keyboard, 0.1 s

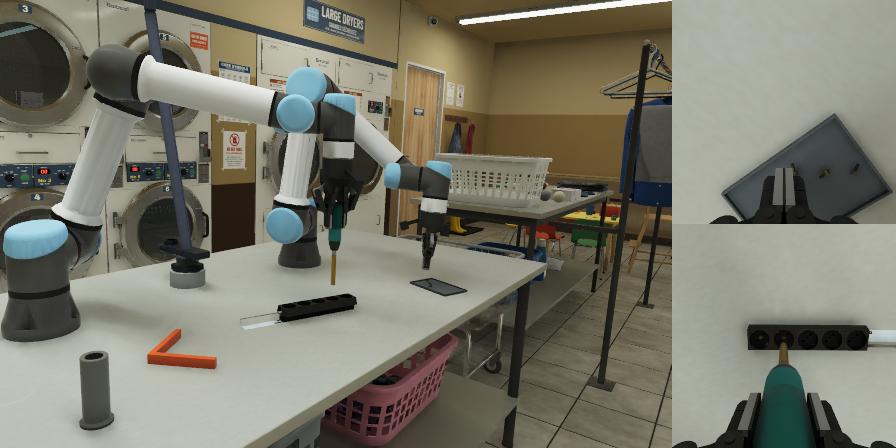R 6 195 1217, 0 100 1, -83 0 -55, 32. L 284 352 1456, -9 99 -9, 5 10 99, 0. Camera 1196, 1 17 99, 100 -4 0

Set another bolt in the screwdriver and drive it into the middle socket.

R> x10 L> d11 f5 w9 i1 e2 l1
